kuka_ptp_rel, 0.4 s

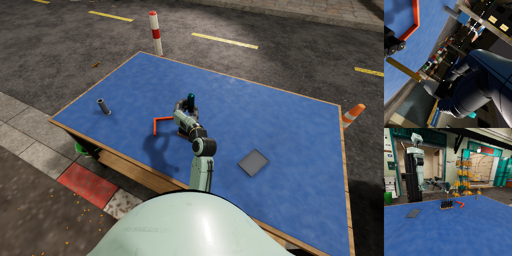R joints 14 -1 125 39 -50 -120, 656 -51 246, 92 -37 -13, 36 93 -5, 24, tips 19 31 149, 28 74 150, 5 74 150, -16 72 146. Torso joints 597. Base. Camera 105 -7 809, 61 -6 -79, -10 -100 0

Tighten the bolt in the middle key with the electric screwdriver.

PTP_REL {A1 -0.07, A2 -0.09, A3 0.03, A4 -0.04, A5 0.09, A6 0.01}
GRIP(8.5)
SET_thumb({thumb_x 0.4, thumb_y -1.0, thumb_z 0.0})
